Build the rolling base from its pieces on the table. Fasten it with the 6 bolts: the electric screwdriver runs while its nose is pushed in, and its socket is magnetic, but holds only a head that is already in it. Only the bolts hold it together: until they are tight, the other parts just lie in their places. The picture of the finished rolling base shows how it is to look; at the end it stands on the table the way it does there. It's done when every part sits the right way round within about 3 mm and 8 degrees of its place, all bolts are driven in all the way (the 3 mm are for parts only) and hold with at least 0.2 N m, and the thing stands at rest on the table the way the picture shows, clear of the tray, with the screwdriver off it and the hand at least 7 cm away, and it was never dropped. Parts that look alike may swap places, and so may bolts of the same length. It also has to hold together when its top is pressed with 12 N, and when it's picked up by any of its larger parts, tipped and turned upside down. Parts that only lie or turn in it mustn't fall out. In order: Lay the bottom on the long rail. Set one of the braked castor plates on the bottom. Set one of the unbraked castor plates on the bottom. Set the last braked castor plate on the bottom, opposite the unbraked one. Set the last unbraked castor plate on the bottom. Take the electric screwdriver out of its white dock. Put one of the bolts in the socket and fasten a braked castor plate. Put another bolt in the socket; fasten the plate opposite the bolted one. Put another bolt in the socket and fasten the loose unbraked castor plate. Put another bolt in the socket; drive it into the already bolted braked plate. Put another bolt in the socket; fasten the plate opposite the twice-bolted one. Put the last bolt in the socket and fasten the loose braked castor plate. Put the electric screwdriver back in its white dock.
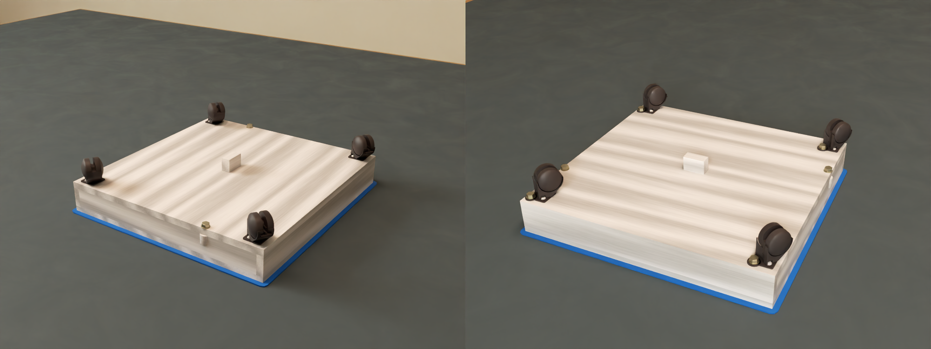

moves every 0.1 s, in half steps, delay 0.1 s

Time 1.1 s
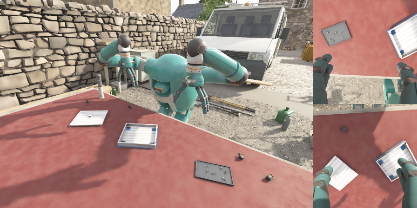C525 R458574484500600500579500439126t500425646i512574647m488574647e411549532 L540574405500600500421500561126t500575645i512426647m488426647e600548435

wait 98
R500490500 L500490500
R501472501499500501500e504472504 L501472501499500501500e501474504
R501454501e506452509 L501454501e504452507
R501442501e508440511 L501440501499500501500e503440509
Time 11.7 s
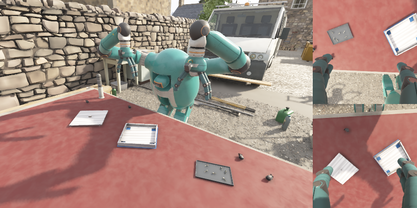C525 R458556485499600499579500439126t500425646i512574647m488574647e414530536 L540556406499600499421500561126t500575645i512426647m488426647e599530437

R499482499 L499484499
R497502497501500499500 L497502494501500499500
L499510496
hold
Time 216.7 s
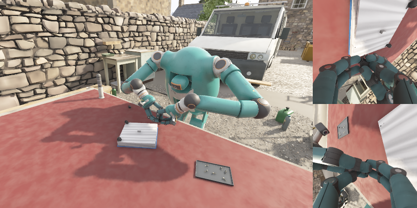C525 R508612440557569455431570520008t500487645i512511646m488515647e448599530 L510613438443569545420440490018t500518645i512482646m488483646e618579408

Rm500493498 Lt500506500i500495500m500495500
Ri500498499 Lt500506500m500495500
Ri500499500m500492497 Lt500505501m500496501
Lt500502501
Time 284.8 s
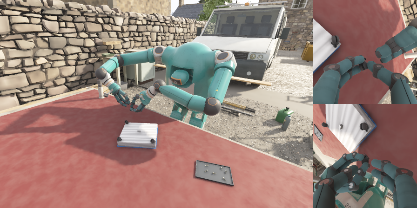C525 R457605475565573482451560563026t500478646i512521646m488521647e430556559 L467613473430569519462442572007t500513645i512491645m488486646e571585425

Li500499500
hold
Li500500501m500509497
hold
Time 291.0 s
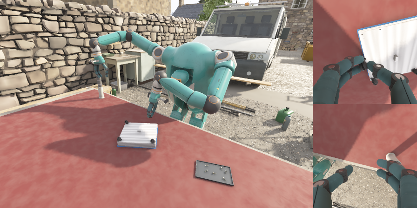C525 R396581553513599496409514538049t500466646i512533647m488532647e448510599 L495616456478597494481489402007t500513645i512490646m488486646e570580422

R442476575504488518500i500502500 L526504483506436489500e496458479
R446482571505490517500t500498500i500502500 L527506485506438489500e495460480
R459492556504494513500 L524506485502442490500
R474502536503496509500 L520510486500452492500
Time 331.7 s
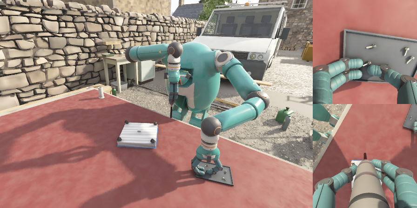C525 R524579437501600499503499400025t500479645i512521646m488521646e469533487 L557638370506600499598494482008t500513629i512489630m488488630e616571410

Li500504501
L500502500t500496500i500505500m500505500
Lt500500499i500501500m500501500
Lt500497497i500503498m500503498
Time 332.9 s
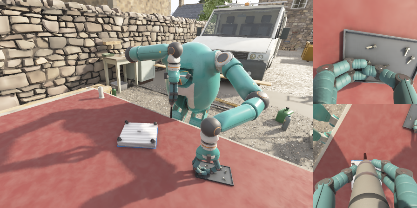C525 R524579437501600499503499400025t500479645i512521646m488521646e469533487 L557638370507600499598493481000t500504628i512496629m488497629e616571410

L500482500t500491494
L500474500
L500472500500498500500t500492494
L500478500t500493495i500507496m500505497
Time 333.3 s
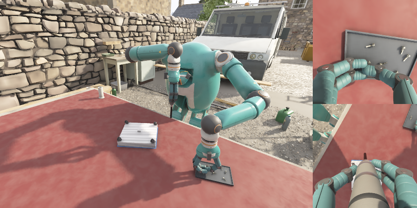C525 R524579437501600499503499400025t500479645i512521646m488521646e469533487 L557633370507600499598493482000t500504628i512496630m488498629e617569409

L500488500
hold
hold
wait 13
Ri500481492
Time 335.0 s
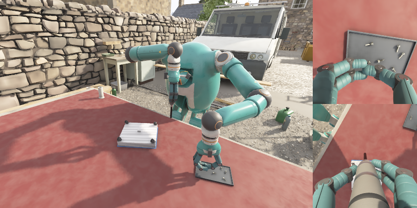C525 R524579437501600499503499400025t500479645i512521646m488521646e469533487 L557632370507600499598493482000t500504628i512496630m488498629e617568409

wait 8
L499500501500504500500
L499498504500508503500
L497496511501518507500
L495496518504530513500
L491494525504542518500
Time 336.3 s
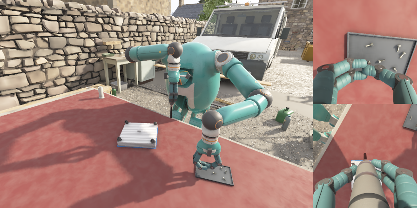C525 R524579437501600499503499400025t500479645i512521646m488521646e469533487 L556631372502600500595498469000t500504628i512496630m488498629e620568410

L488492534501552524500
L488490537498558527500
L488490537497560528500
L488492537494560528500
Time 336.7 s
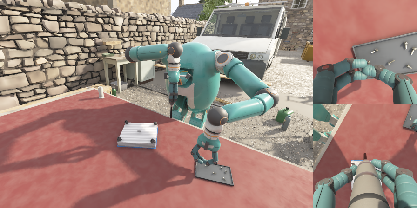C525 R524579437501600499503499400025t500479645i512521646m488521646e469533487 L553630380483598502573514433000t500504628i512496630m488498629e630567412

L487492538491558528500
L487490538490558530500
L487492538485558531500
L488492539482558531500
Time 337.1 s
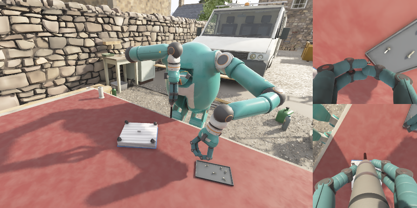C525 R524579437501600499503499400025t500479645i512521646m488521646e469533487 L549628388464593506533519408000t500504628i512496630m488498629e639567416

L488492539480556531500
L488492539475554532500
L488494537473552532500
L488494537473550532500
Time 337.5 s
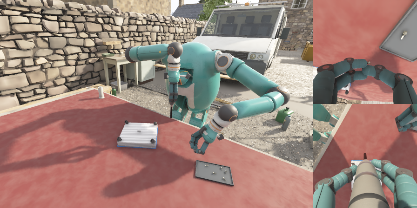C525 R524579437501600499503499400025t500479645i512521646m488521646e469533487 L547626396448585508495507400000t500504628i512496630m488498629e647569421

L487494538470548532500
L487494538465546533500
L487494538464546535500
L487494538461544535500
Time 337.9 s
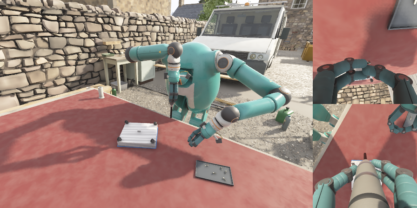C525 R524579437501600499503499400025t500479645i512521646m488521646e469533487 L543624404432572511463478410000t500504628i512496630m488498629e653572426

L487494538458542535500
L488494539458538535500
L487494538456536535500
L485494539453534535500
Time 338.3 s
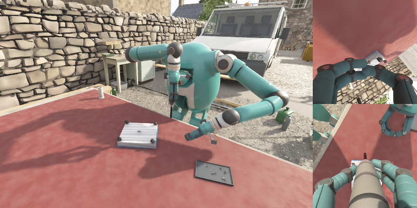C525 R524579437501600499503499400025t500479645i512521646m488521646e469533487 L540622413418555514449438440000t500504628i512496630m488498629e657580434

L487494538451530536500
L487494538451528536500
L485494539450526537500
L485494539447522537500
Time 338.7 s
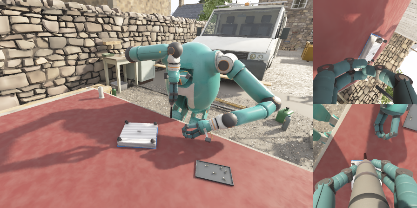C525 R524579437501600499503499400025t500479645i512521646m488521646e469533487 L537621421409539515458413473000t500504628i512496630m488498629e657593446

L484494538447518537500
L484494538446516536500
L484496538444514537500
L485496539444510537500
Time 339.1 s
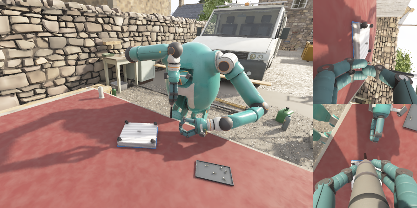C525 R524579437501600499503499400025t500479645i512521646m488521646e469533487 L533619429403519516483403515000t500504628i512496630m488498629e652606461

L484494538447506534500
L480494534454504530500
L474496525467502521500
L473498515483502511500
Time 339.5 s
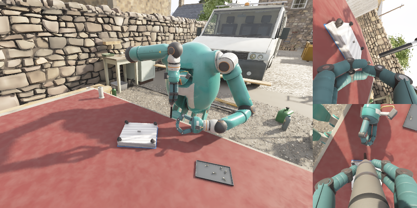C525 R524579437501600499503499400025t500479645i512521646m488521646e469533487 L529617437401501517507413549000t500504628i512496630m488498629e644615474

L474500508
L483500503
L493500501
hold
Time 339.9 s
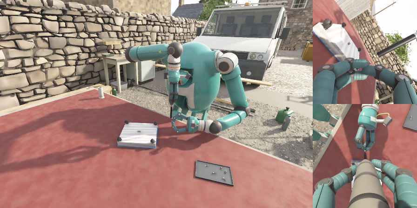C525 R524579437501600499503499400025t500479645i512521646m488521646e469533487 L525617438402499518510416553000t500504628i512496630m488498629e642616473

hold
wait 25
R503500500
R507510499500508500500
R511518500500516500500
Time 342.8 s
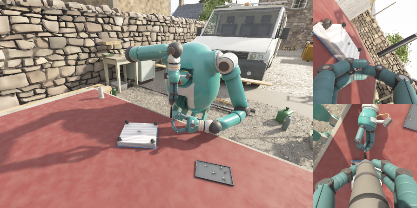C525 R524580436501600499503499400025t500479645i512521646m488521646e469534487 L525617438402499518510415553000t500504628i512496630m488498629e642616473

R507518502500518500500
R503512500500518500500 L500498500
R500508500500518500500
R501504501500518500500
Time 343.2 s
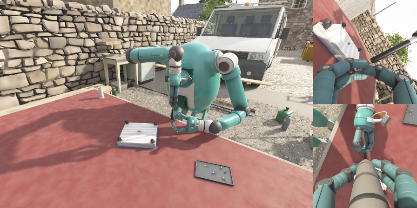C525 R525584437500600499487499401025t500479645i512521646m488521646e470536486 L525617438402500517510415553000t500504628i512496630m488498629e642616473

R501502501500520500500 Li500507497
R500502503500518500500
R499500501500518500500 Lm500505498
R497498500500520500500 Lt500494496i500506497m500504498
